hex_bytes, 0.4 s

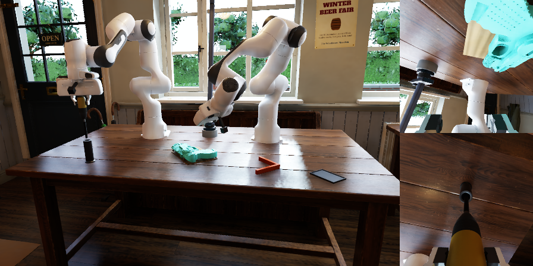R -562 175 1301, 0 100 0, -100 0 -3, 37. L 40 289 1322, -29 69 67, -83 16 -53, 50. Camera 474, -1 25 97, 100 2 0

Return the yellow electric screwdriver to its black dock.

8028029DA800800800AB68008008008008008005F7
